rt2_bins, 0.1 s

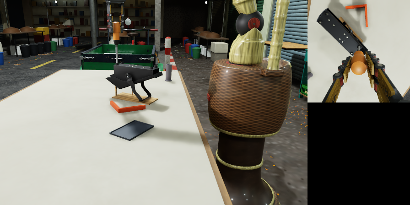R 681 11 353, 1 0 -100, 91 41 1, 36. Base. Camera 457 1288 400, 3 -95 -31, -100 -3 1

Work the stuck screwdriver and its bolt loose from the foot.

0 128 128 128 128 128 128 216 128 128 128
